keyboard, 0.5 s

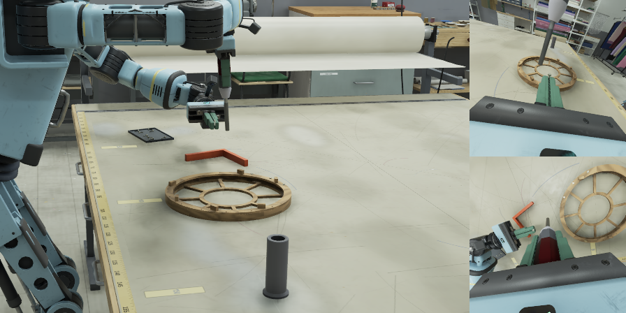R -18 356 1947, 7 99 11, 17 10 -98, 32. L -46 496 2026, 23 14 -96, -97 0 -24, 2. Base. Camera 620, 1 28 96, 100 -2 0

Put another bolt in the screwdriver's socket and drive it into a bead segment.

R> a17 r32 w62 k6 j4 x32 L> x1
